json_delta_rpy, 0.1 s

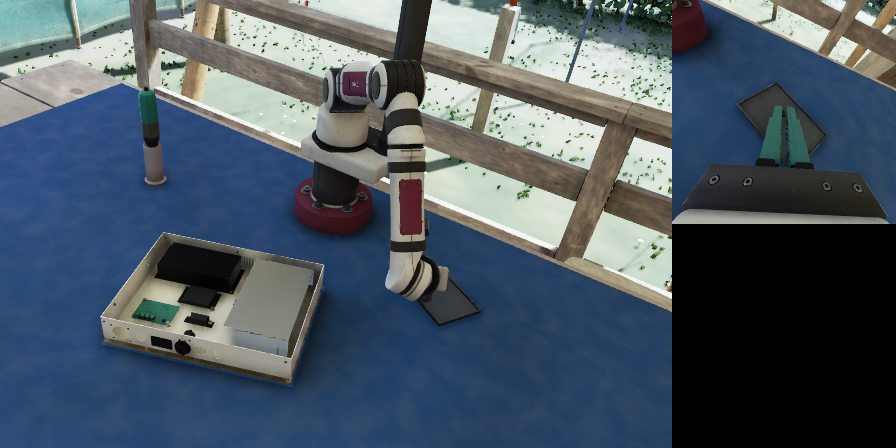R 113 296 50, -81 -8 -59, -23 95 19, 6. Camera 969 546 768, -71 -39 -58, -54 84 9

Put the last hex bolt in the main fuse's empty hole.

{"arm": {"position": {"x": 10.4, "y": -13.3, "z": 5.1}, "rotation": {"roll": 5.9, "pitch": -2.0, "yaw": 2.1}, "grip": 0.00}}
